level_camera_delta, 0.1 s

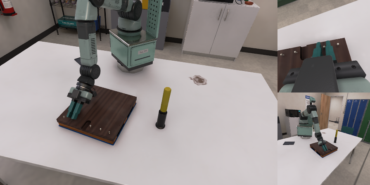R -268 612 542, -29 61 -74, -93 0 36, 15. Camera 684, 4 65 76, 100 -5 0

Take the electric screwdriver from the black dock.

R503481501
